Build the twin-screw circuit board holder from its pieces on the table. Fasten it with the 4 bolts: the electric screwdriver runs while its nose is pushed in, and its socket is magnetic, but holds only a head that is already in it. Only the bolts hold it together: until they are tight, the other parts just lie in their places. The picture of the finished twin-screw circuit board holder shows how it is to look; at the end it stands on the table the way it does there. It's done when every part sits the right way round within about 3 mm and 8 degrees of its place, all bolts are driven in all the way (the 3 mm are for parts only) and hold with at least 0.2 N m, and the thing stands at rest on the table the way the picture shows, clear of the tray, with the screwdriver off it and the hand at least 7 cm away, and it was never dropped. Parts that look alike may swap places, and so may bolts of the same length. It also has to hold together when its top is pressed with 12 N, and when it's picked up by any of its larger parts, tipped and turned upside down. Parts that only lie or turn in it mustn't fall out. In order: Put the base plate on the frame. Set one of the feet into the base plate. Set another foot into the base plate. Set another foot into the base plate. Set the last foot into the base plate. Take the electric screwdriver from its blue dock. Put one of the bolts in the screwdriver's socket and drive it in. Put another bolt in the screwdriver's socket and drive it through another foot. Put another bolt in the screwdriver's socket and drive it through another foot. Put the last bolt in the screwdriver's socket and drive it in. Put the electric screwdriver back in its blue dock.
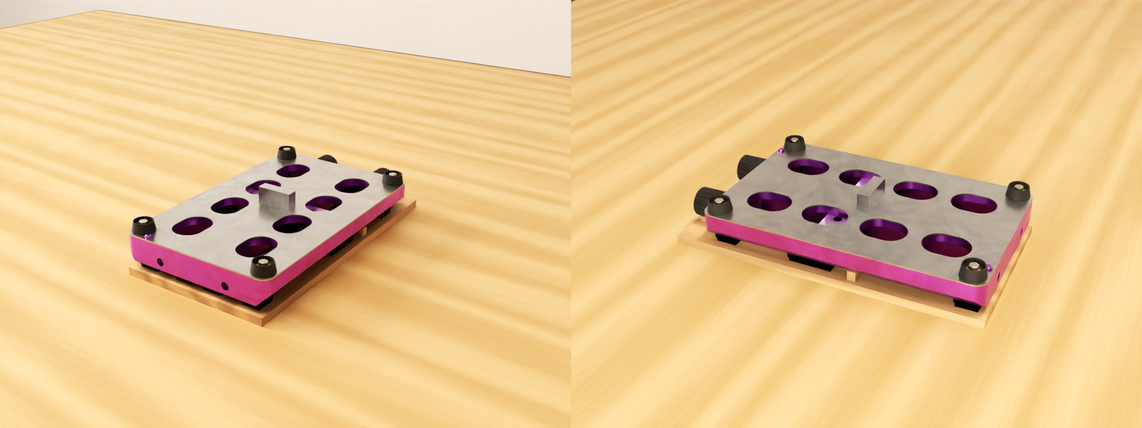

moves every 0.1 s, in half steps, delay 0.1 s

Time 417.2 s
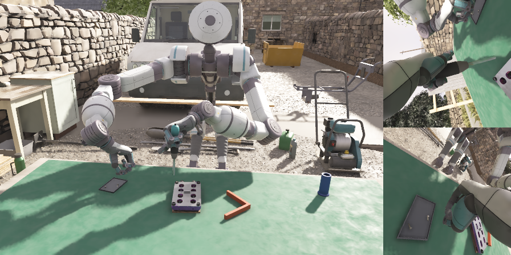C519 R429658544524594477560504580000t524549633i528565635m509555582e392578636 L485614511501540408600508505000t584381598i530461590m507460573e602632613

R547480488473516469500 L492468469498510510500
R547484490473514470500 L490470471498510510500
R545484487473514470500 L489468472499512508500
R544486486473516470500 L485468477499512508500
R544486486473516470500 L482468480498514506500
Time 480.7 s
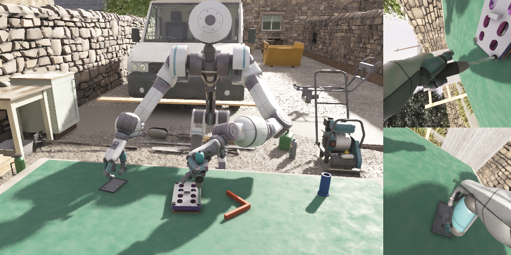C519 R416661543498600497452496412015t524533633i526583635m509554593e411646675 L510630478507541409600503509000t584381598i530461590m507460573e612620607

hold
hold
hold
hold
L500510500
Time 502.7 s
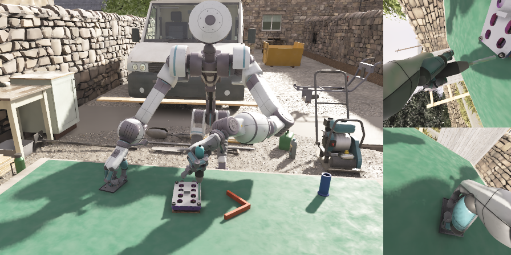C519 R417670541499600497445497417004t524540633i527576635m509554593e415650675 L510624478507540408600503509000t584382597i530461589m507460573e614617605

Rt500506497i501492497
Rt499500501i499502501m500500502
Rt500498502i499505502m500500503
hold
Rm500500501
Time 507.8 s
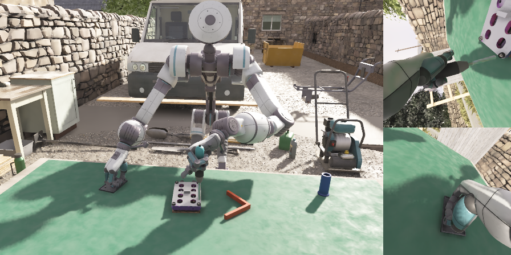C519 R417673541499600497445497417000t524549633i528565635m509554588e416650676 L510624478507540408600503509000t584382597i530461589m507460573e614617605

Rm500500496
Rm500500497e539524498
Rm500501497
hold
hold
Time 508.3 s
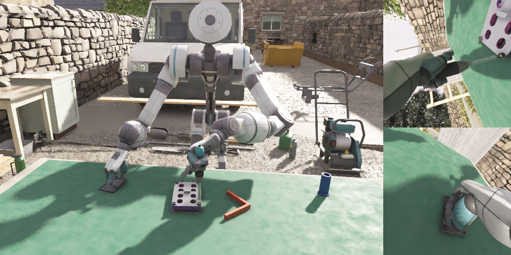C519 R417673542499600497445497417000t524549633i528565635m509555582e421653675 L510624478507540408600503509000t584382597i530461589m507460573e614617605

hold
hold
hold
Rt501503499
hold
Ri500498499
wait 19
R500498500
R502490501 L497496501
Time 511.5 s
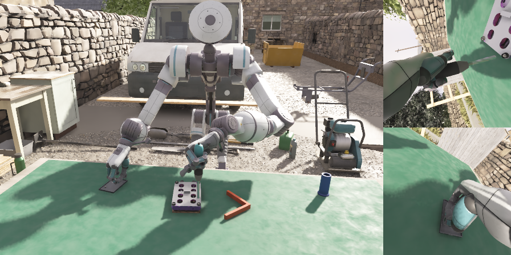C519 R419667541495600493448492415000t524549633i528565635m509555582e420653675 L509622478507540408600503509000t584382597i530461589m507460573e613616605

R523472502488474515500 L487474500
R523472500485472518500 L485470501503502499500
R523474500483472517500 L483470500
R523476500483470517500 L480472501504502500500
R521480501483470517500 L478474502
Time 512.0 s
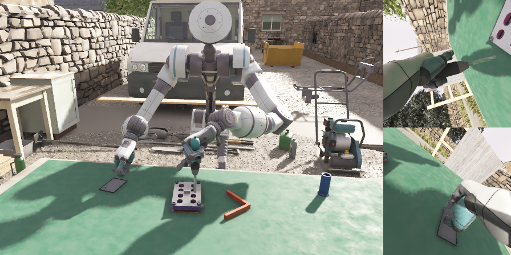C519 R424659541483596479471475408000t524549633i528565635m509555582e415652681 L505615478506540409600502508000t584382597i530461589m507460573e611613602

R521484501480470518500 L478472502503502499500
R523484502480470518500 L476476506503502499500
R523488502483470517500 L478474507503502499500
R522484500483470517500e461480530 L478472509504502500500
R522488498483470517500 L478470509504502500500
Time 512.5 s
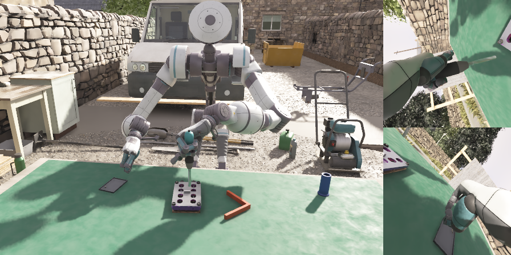C519 R429655540476588460500459409000t524549633i528565635m509555582e407650690 L500609479505541409600501506000t584382597i530461589m507460573e608609599

R522490498481470516500 L475474510
R520490497481470516500 L474476512503502499500
R520490497481468516500 L474478512503502499500
R518490496483470517500 L476478512503502499500
R520492497483470517500 L476482512
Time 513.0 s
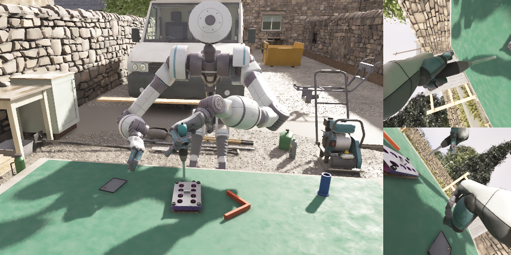C519 R435651538475577441530448420000t524549633i528565635m509555582e399644696 L494603481504542409600500504000t584382597i530461589m507460573e604606597

R520492497481470516500 L477482515
R521492495481468516500 L475482516
R521492495483468517500 L474482518503502499500
R521492495483470517500 L476484519
R521494495483470517500 L478484519502500501500
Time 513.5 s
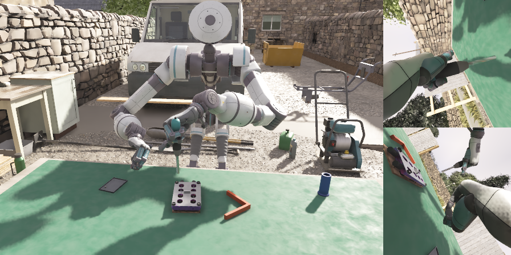C519 R440649537481563425557445440000t524549633i528565635m509555582e390636697 L487600485503543410600499503000t584382597i530461589m507460573e600605596

R521494495481468516500 L477486521
R519492494481468516500i500498500 L477484521
R521494495483470517500 L476486523
R522496493483470517500t501503498 L476488523500498500500
R524496492483470517500 L476490523
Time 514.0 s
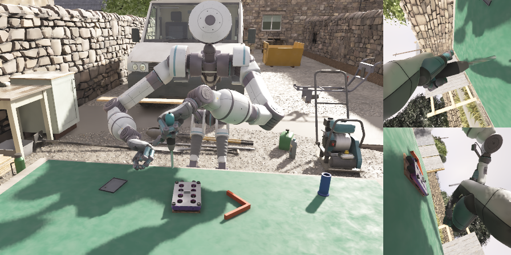C519 R447647535494548413578448466000t524549633i528565636m509555582e381624694 L482596490503543410600500504000t584382597i530461589m507460573e597605595

R522496491483468517500 L478492524
R523494489483468517500 L479492526499498502500
R523494489481470516500 L481496529
R526496488481470516500 L479496528499498502500
R526496488483470517500 L479496526499498502500
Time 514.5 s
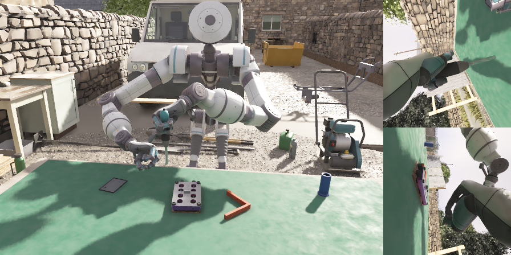C519 R453645533509535407589456492000t524549633i528565636m509555582e377613685 L477595496505542409600501505000t584382597i530461589m507460573e594607596

R525494486483470517500t501502499i501498498 L481498527499498502500
R528494487483470517500 L483500528499496502500
R531496486482470519500 L482500532
R531494486482472519500i500498499 L483502534500498500500
R531496486483474517500 L487504529500498500500
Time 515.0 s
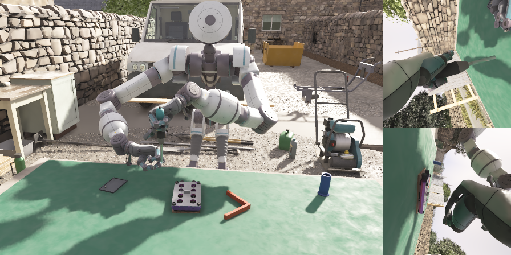C519 R461644530531522407593473525000t525549633i528565635m509555582e378607674 L472595503506540409600502508000t584382597i530461589m507460573e590611597

R532494484486476514500 L490506526499498502500
R529494485489480513500 L493504519
R526492486490484509500 L494504515
R521494491493490506500 L495502509
R515494493497494503500 L495502507
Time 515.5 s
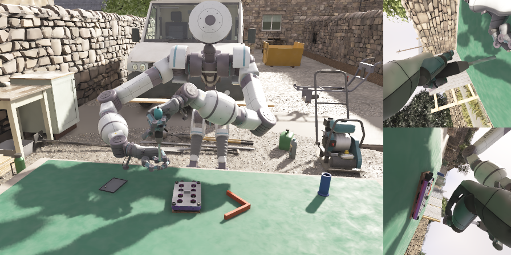C519 R469642526545515412589487543000t525549633i528565635m509555582e382605664 L470597508507539408600503509000t584382597i530461589m507460573e589614599

L499500504
hold
hold
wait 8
Ri500497498
hold
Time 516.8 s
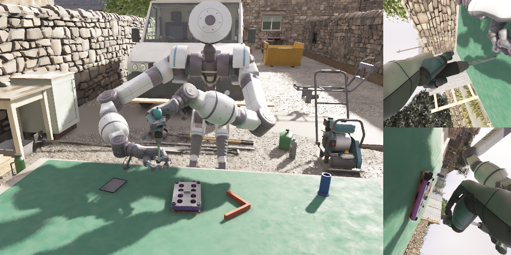C519 R470642526546515412589488545000t525549633i528565635m509555582e383605662 L469597509507539408600503509000t584382597i530461589m507460573e589615599

hold
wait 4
Rt500502499
hold
hold
hold
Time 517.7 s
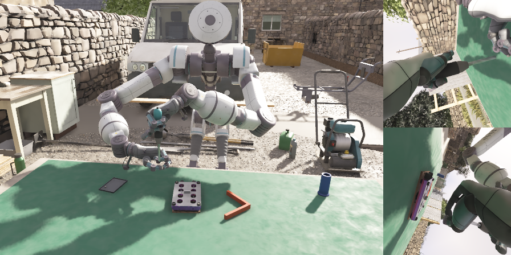C519 R470642526546515412589488545000t524549633i528565635m509555582e383605662 L469597509507539408600503509000t584382597i530461589m507460573e589615599

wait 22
Ri501497498
hold
Rt500502500
hold
hold
Rt500502499i500498499
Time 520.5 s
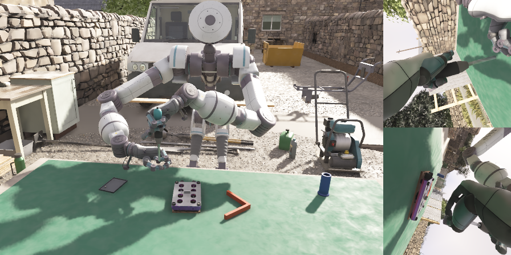C519 R470642526546515412589488545000t524549633i528564635m509555582e383605662 L469597509507539408600503509000t584382597i530461589m507460573e589615599

hold
hold
hold
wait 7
L504500501
L506504502
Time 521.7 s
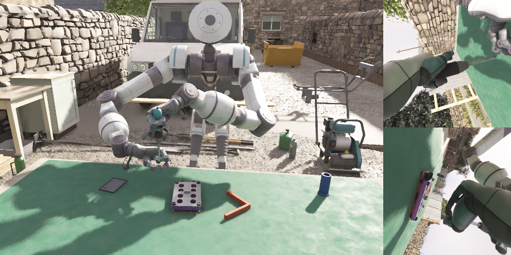C519 R470642526546515412589488545000t524549633i528564635m509555582e383605662 L469597509507539408600503509000t584382597i530461589m507460573e589615599

L509510505
L511514506
L513518505
L512518502
L506516502
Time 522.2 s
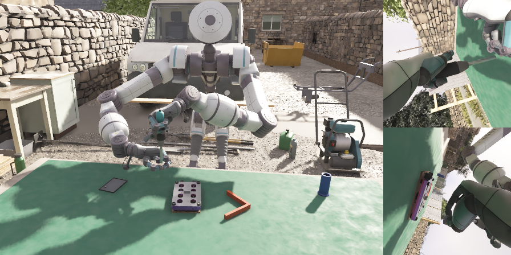C519 R470642526546515412589488545000t524549633i528564635m509555582e383605662 L472600510507539408600503509000t584382597i530461589m507460573e591617601

L501510503
L497506501
L500504500
L500504500
L499504502
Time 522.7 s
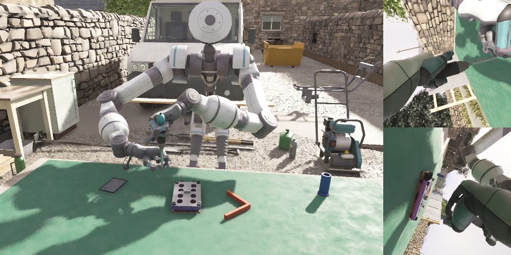C519 R470642526546515412589488545000t524549633i528564635m509555582e383605662 L472603510507539408600503509000t584382597i530461589m507460573e592618602

L499506502
L499506502
L502508501
L502508501
Ri500498499 L503510499
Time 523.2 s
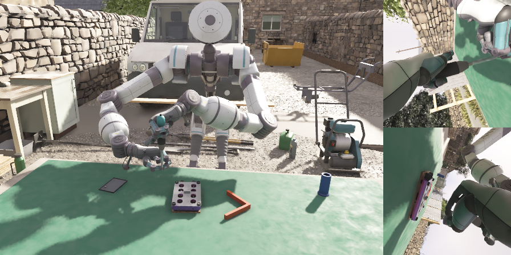C519 R470642526546515412589488545000t525549633i528564635m509555582e384605662 L472605510507540408600503509000t584382597i530461589m507460573e592619602

L501510498
L500510500
L500510500
L500512500
hold
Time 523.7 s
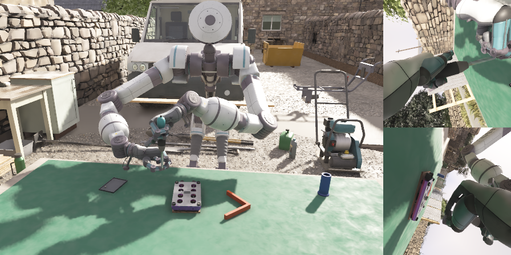C519 R471642526546515412589488545000t526549633i528565635m509555582e384605662 L472606510507540409600503509000t584382597i530461589m507460573e592620603

L501510503
R500496500497500501500
R500496500492500499500
R500498500488500498500
R500498500486500497500
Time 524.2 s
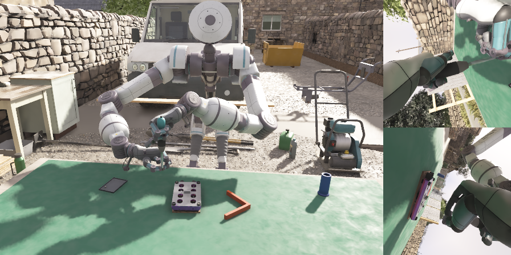C519 R471642526546512412589489545000t526548634i528566636m509555582e384606662 L472607510506541409600504509000t584381597i530461589m507460573e592620603

R500498500484500498500
R501496498486500497500
R500498500490500498500
hold
hold
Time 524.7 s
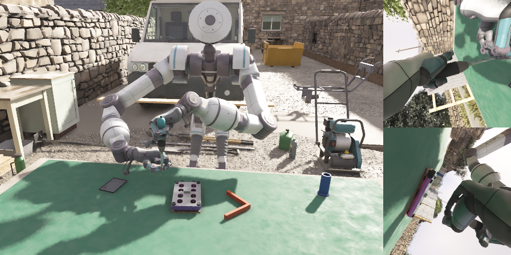C519 R471642526546502411588492546000t526548634i528566636m509555582e386612664 L472607510506541409600504509000t584381597i530461589m507460573e592620603

L499502502
L499498502
L499494502
Ri501496498 L501492503
L501490503
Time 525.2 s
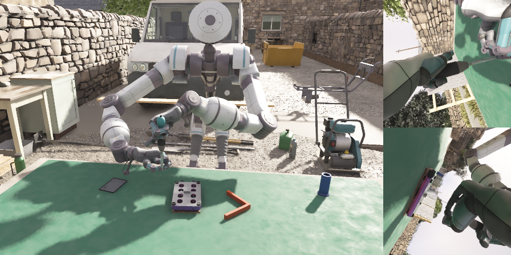C519 R470642526546501411589493546000t526548634i528566636m509555582e386612664 L472605510507540409600503509000t584381597i530461589m507460573e592620603

R500498500 L499490504
hold
L499494502
R500502500
hold
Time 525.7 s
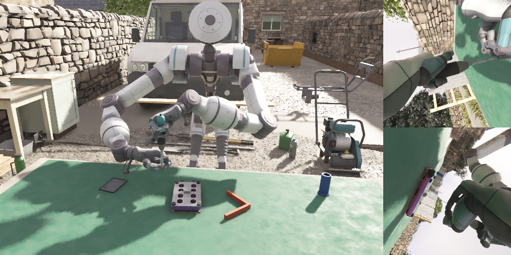C519 R470641526546501411589493546000t524549633i528566636m509555582e386612664 L472604510507539408600503509000t584382597i530461590m507460573e592619602

hold
hold
Rt501502499
hold
hold
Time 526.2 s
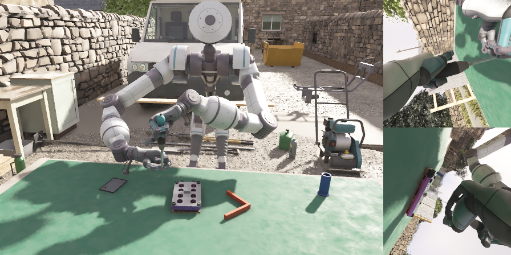C519 R470642526546501411589493546000t524549633i528565636m509555582e386612664 L472604510507539408600503509000t584382597i530461590m507460573e592619602

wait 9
L499496502
R499500502502500501500 L499494502
R499500502504500500500 L499492502
R499498502504500500500 L502490501
R500498500504500500500 L500488500
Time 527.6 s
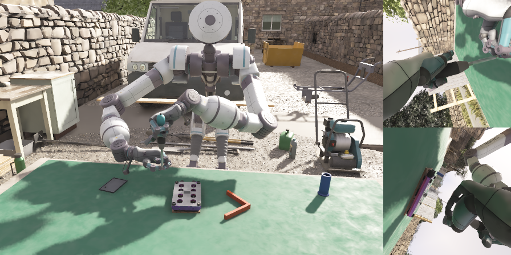C519 R470642526546502411589492546000t525549633i528565636m509555582e386611664 L472603510507539408600503509000t584382597i530461590m507460573e592619602

R500498500506500502500 L500486500
R500498500507500503500 L498484499
R500500500508500501500 L498482499
R500502500508500501500 L494482498
R500502500508500501500 L493486497
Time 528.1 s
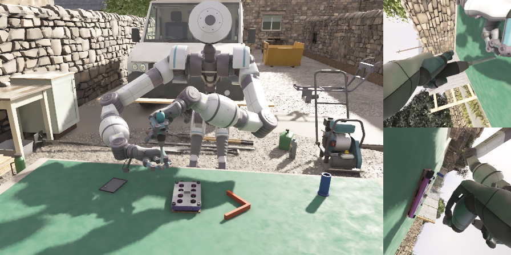C519 R470642526546508412589490545000t525549633i528565636m509555582e385609663 L472600510507539408600503509000t584382597i530461590m507460573e591617601

R500496500507500503500 L491488496
R499498502507500503500 L492488499
L494490500
R501500503504500500500 L496492500
hold
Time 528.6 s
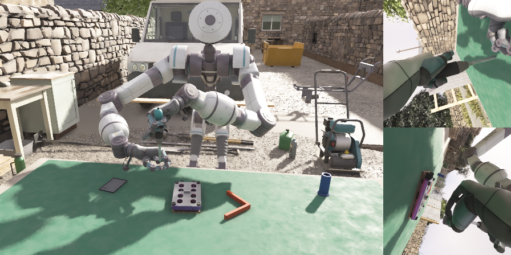C519 R470642526546514412589489544000t525549633i528565636m509555582e384606662 L470597509507539408600503509000t584382597i530461590m507460573e589615600

hold
hold
R500498500
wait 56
L502500501
L503504503
L507510505
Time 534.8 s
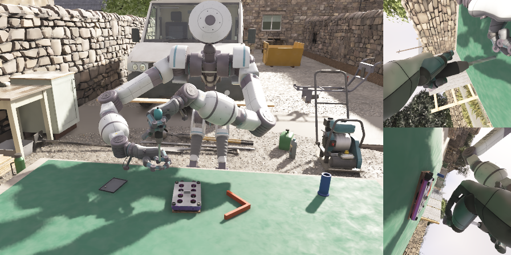C519 R470642526546514412589488544000t525549633i528565636m509555582e384606662 L470597509507539408600503509000t584382597i530461590m507460573e589615600

L509516504
L512520502
L509520504
L505518504
L501512503
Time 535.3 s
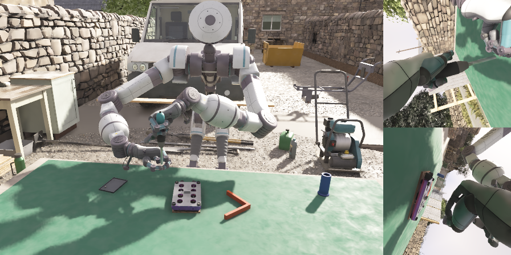C519 R470642526546515412589488544000t525549633i528565636m509555582e384606662 L472602510507539408600503509000t584382597i530461590m507460573e591618601

L499508502
L499504502
L499504502
L499502502
L500504500
